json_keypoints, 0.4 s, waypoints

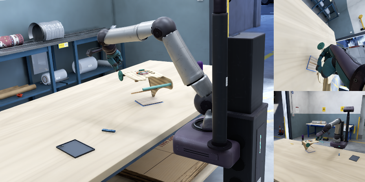R 617 -81 211, -24 -27 -93, 75 -66 0, 0, tips 18 39 106, 19 51 108, 7 45 62, -10 43 56, -22 41 51. Base. Camera -556 1250 622, 60 -75 -28, -79 -60 -6
{"arm": {"points": [646.4, -48.2, 322.7, 609.6, -74.5, 211.1, 624.7, -87.7, 211.1], "thumb": [17.6, 39.3, 105.9], "index": [19.2, 51.5, 107.7], "middle": [6.7, 45.1, 62.4], "ring": [-10.0, 43.2, 55.8], "little": [-21.6, 41.4, 50.6]}, "base": [0.0, 0.0, 0.000]}

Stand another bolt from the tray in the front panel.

{"arm": {"points": [675.7, -142.1, 321.7, 636.0, -178.9, 214.1, 652.0, -190.9, 214.2], "thumb": [19.8, 55.2, 96.0], "index": [22.2, 36.6, 96.6], "middle": [6.7, 45.1, 62.3], "ring": [-10.2, 43.5, 55.6], "little": [-21.2, 41.4, 50.5]}, "base": [-0.2, -0.2, 0.000]}
